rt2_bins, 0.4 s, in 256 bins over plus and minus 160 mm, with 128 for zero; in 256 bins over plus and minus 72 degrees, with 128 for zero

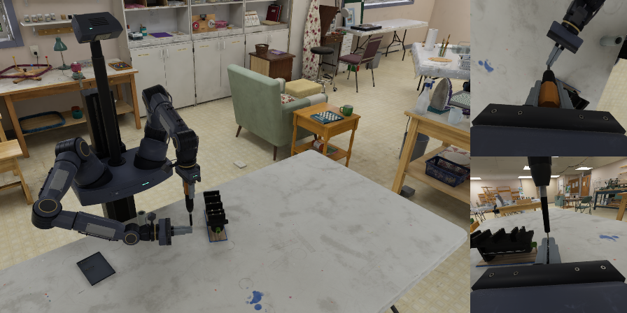R 582 69 128, 43 90 -6, 90 -43 0, 1. L 586 78 307, 0 1 -100, -100 1 0, 28. Base. Camera 1550 -423 1081, -70 52 -50, 59 81 1

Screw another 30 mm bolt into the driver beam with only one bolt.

0 128 128 128 128 128 128 254 128 127 128 128 128 197 255 128 128 128
